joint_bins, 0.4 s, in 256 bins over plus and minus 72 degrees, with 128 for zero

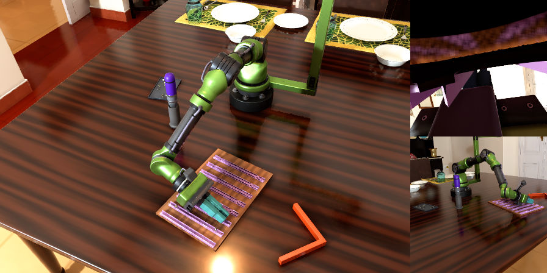R joints -5 68 -24 69 61 101 16, 567 109 32, 18 89 -42, -98 20 1, 5. Camera 1064 321 819, -66 -33 -68, -41 91 -4

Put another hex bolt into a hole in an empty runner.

128 128 128 128 128 128 128 55
